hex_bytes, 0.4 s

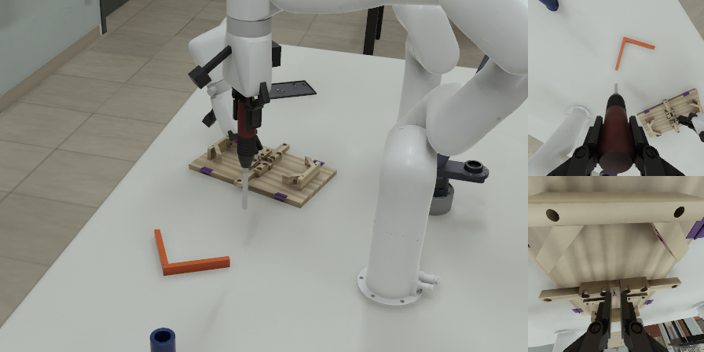R 3 826 1540, 44 89 -14, 50 -12 86, 11. L -8 561 1166, 1 100 0, -50 0 87, 34. Camera 896, 2 51 86, 100 -4 0

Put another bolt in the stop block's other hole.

82D9D37088A17E95C0DFE800800800800800800FFF
